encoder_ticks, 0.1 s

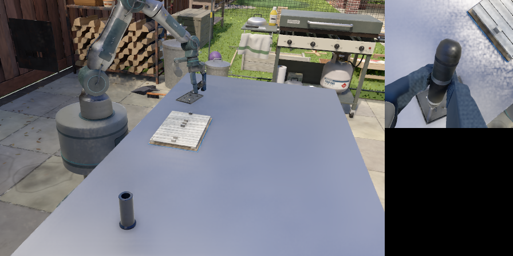R joints -43 24 108 -25 49 -67, 463 296 72, 24 -20 -95, -80 -60 -7, 27. Torso joints 6. Base. Camera 831 -1269 668, -21 87 -45, 97 26 4
1561,2318,3276,1765,2600,1285,27,6,0,0,2048

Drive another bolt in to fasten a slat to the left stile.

1562,2294,3320,1729,2528,1300,0,6,0,0,2048
